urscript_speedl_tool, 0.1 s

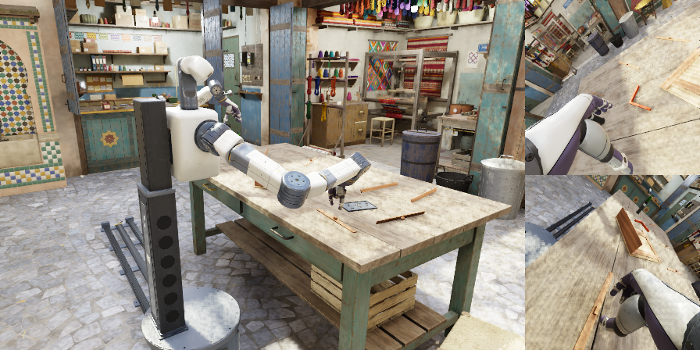R 302 538 1398, 0 100 0, -41 0 91, 25, tips 15 18 125, 15 74 126, 6 43 74, -10 40 66, -22 39 60. L -176 287 2090, 0 100 0, -69 0 -73, 96, tips 15 12 123, 21 -106 124, 4 -106 125, -13 -107 122, -28 -104 102. Base. Camera 609, 0 28 96, 100 1 0

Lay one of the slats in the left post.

speedl(in_tool([-0.001, 0.000, 0.063, 0.00, 0.00, 0.00]), a=5) # right
rq_move(195) # right
set_thumb([0.000, -0.009, 0.000]) # right
set_index([0.000, -0.019, 0.001]) # right
set_middle([0.000, 0.000, 0.000]) # right
set_ring([0.000, 0.000, 0.000]) # right
set_little([0.000, 0.000, 0.000]) # right
speedl(in_tool([-0.004, 0.001, 0.049, 0.00, 0.00, 0.00]), a=5) # left
rq_move(0) # left
set_thumb([0.000, 0.000, 0.000]) # left
set_index([0.000, 0.000, 0.000]) # left
set_middle([0.000, 0.000, 0.000]) # left
set_ring([0.000, 0.000, 0.000]) # left
set_little([0.000, 0.000, 0.000]) # left
set_base([0.000, 0.000, 0.00])
